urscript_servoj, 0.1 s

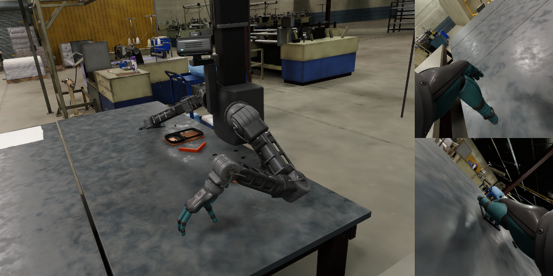R joints 5 71 -21 54 14 -75 97, 273 -917 -14, -31 -39 -87, -21 -86 46, 0, tips 65 96 80, 23 82 105, 4 85 110, -13 78 105. L joints -26 40 52 126 62 -87 -7, 353 522 125, 0 -1 -100, -100 0 0, 96, tips 15 12 123, 21 -106 124, 4 -106 125, -13 -107 122. Torso joints 247. Base. Camera 549 1377 772, -26 -89 -36, -95 31 -8
servoj([0.0933, 1.2421, -0.3654, 0.9417, 0.2445, -1.3160, 1.6970]) # right
rq_move(255) # right
set_thumb([0.065, 0.096, 0.080]) # right
set_index([0.023, 0.082, 0.105]) # right
set_middle([0.004, 0.085, 0.110]) # right
set_ring([-0.013, 0.078, 0.105]) # right
servoj([-0.4611, 0.6982, 0.9129, 2.1941, 1.0874, -1.5119, -0.1173]) # left
rq_move(0) # left
set_thumb([0.015, 0.012, 0.123]) # left
set_index([0.021, -0.106, 0.124]) # left
set_middle([0.004, -0.106, 0.125]) # left
set_ring([-0.013, -0.107, 0.122]) # left
set_torso([0.247])
set_base([0.000, 0.000, 0.0000])

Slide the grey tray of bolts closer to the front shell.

servoj([0.0648, 1.2347, -0.3616, 1.0256, 0.2630, -1.3776, 1.7286]) # right
set_index([0.024, 0.075, 0.104]) # right
set_middle([0.004, 0.068, 0.106]) # right
set_base([0.000, 0.000, -0.0003])
